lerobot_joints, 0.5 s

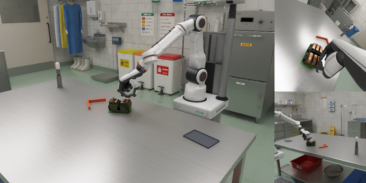R joints 16 0 122 -57 47 68, 527 -227 80, 1 1 -100, 40 -92 -1, 0, tips 24 54 155, 26 78 157, 9 62 101, -14 57 90, -30 56 81. Torso joints 347. Base. Camera 1534 720 598, -72 -62 -33, -65 76 -1
{"j1.pos": 16.5, "j2.pos": 0.4, "j3.pos": 122.3, "j4.pos": -56.5, "j5.pos": 46.9, "j6.pos": 68.2, "grip.pos": 0, "thumb_x.pos": 24.2, "thumb_y.pos": 54.1, "thumb_z.pos": 154.5, "index_x.pos": 26.1, "index_y.pos": 77.7, "index_z.pos": 156.8, "middle_x.pos": 8.7, "middle_y.pos": 61.8, "middle_z.pos": 101.2, "ring_x.pos": -13.9, "ring_y.pos": 57.2, "ring_z.pos": 89.6, "little_x.pos": -29.9, "little_y.pos": 56.4, "little_z.pos": 81.5, "t1.pos": 346.9, "forward.pos": 0.0, "left.pos": 0.0, "turn_left.pos": 0.0}

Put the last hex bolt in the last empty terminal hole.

{"j1.pos": 16.7, "j2.pos": 0.4, "j3.pos": 122.5, "j4.pos": -56.2, "j5.pos": 46.1, "j6.pos": 68.5, "grip.pos": 0, "thumb_x.pos": 24.3, "thumb_y.pos": 55.0, "thumb_z.pos": 153.7, "index_x.pos": 26.0, "index_y.pos": 76.5, "index_z.pos": 156.2, "middle_x.pos": 8.9, "middle_y.pos": 62.1, "middle_z.pos": 101.2, "ring_x.pos": -13.9, "ring_y.pos": 57.2, "ring_z.pos": 89.4, "little_x.pos": -29.8, "little_y.pos": 56.4, "little_z.pos": 81.5, "t1.pos": 347.6, "forward.pos": 0.0, "left.pos": -0.1, "turn_left.pos": 0.0}
